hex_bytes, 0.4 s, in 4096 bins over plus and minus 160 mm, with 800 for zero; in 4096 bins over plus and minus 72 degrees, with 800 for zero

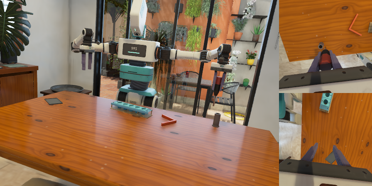R -379 221 1558, 1 100 0, -35 0 -94, 66. L 537 243 1329, -1 100 1, -95 -2 32, 34. Base. Camera 500, 2 23 97, 100 -10 0

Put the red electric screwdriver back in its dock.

8008008008008008007D97DA666954800800800FFF800800800
